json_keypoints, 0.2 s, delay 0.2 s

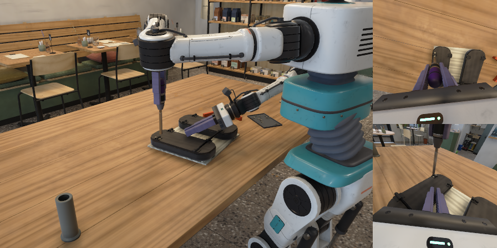R 400 284 67, 44 78 -45, 87 -50 0, 8. L 441 381 205, 1 0 -100, 60 -80 0, 32. Base. Camera -483 880 565, 76 -51 -40, -55 -83 0
{"right": {"points": [347.1, 190.6, 120.6, 388.3, 290.7, 66.8, 412.6, 276.8, 66.9]}, "left": {"points": [439.5, 380.3, 324.7, 456.3, 360.0, 204.8, 424.8, 401.5, 204.6]}, "base": [0.0, 0.0, 0.000]}

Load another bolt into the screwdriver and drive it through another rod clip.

{"right": {"points": [349.8, 134.3, 172.9, 389.8, 225.6, 104.5, 414.4, 210.2, 104.4]}, "left": {"points": [439.2, 379.9, 326.0, 446.3, 372.5, 206.1, 434.2, 388.4, 206.0]}}
